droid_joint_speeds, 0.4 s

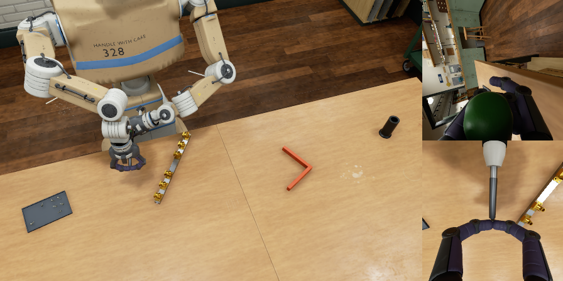R joints 108 5 -117 70 -71 23 80, 469 -142 94, -1 0 -100, 26 97 0, 0, tips 0 -7 129, 0 6 130. L joints 51 5 -70 84 -48 2 39, 286 -164 66, -22 -88 -43, 11 41 -90, 0, tips 0 2 140, 0 19 69. Torso joints 428. Base. Camera 1150 -151 1131, -54 24 -81, 40 92 1

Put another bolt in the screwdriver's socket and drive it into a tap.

[0.00, 0.00, 0.00, 0.00, 0.00, 0.00, 0.00, 1.00, 0.000, -0.004, 0.003, 0.000, 0.005, 0.006, 0.05, -0.04, 0.00, -0.12, -0.01, 0.06, -0.03, 1.00, 0.000, 0.000, 0.000, 0.000, 0.000, 0.000, 0.000, 0.000, 0.000, 0.000]
